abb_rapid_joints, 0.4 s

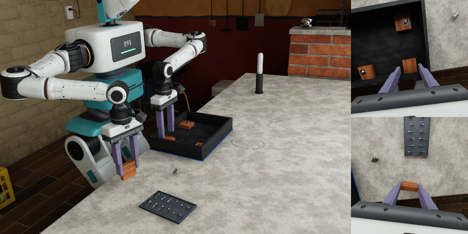R joints 87 76 -95 109 -93 82 47, 404 -393 71, 0 1 -100, -24 -97 -1, 54. L joints 88 0 -99 94 -92 80 -87, 357 -74 57, -1 0 -100, -1 -100 0, 62. Torso joints 315. Base. Camera 1050 -1151 637, -48 80 -38, 87 49 -5
T_ROB_R: MoveAbsJ [86.6,76.5,-95.3,108.8,-93.4,81.8,46.8], vmax, fine, tool0;
T_ROB_R: g_MoveTo 53.8;
T_ROB_L: MoveAbsJ [87.9,0.3,-99.5,93.8,-92.0,80.5,-87.0], vmax, fine, tool0;
T_ROB_L: g_MoveTo 62.1;
Set_torso [315.1];
Set_base [0.0,0.0,0.0];

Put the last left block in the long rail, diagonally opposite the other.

T_ROB_R: MoveAbsJ [88.8,73.8,-90.4,110.4,-84.9,84.2,39.9], vmax, fine, tool0;
T_ROB_R: g_MoveTo 42.7;
T_ROB_L: MoveAbsJ [90.1,11.2,-89.9,95.4,-81.8,82.6,-99.4], vmax, fine, tool0;
T_ROB_L: g_MoveTo 67.1;
Set_base [0.0,-0.1,0.0];
